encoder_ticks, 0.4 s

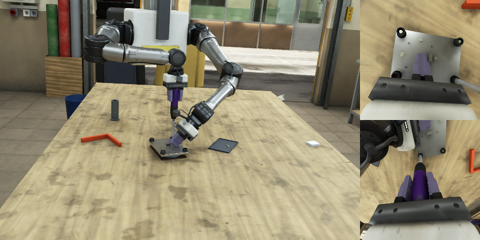R joints 85 29 -93 109 -99 86 -97, 477 -70 217, 6 0 -100, -4 -100 -1, 32. L joints 66 8 -95 60 -68 40 -60, 573 -101 51, -3 -69 -72, -100 4 0, 0. Torso joints 345. Base. Camera 1943 -690 633, -87 39 -31, 39 92 6
3014,2373,995,3285,923,3030,941,32,2800,2139,965,2732,1276,2504,1370,0,345,0,0,2048

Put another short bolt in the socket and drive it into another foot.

3018,2375,1000,3283,932,3033,935,0,2800,2138,965,2730,1277,2505,1369,0,345,0,0,2048
